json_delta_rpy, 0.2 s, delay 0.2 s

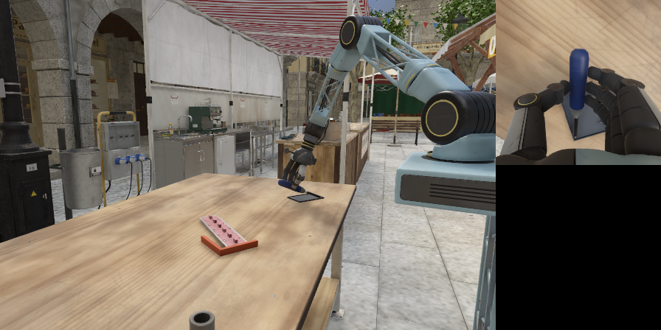R 686 -382 835, 28 25 -93, 67 -75 0, 25, tips 0 -26 175, 30 22 178, 0 22 178, -30 22 178. Base. Camera 82 1012 1177, 51 -84 -16, -86 -52 0

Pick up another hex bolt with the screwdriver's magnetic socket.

{"arm": {"position": {"x": -2.6, "y": -0.5, "z": -0.6}, "grip": 0.07}}
